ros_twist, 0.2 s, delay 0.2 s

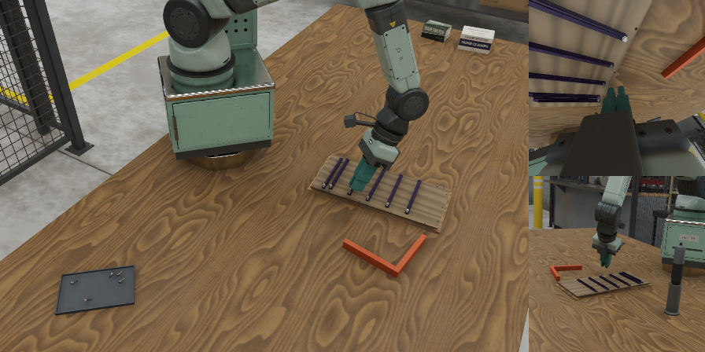R 292 276 64, 10 -42 -90, 98 -13 16, 6. Camera 1068 -148 809, -74 19 -65, 24 97 1

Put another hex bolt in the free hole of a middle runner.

twist: {linear: {x: -0.129, y: 0.175, z: -0.020}, angular: {x: -0.12, y: 0.23, z: 1.12}}
gripper: {position: 0.000}
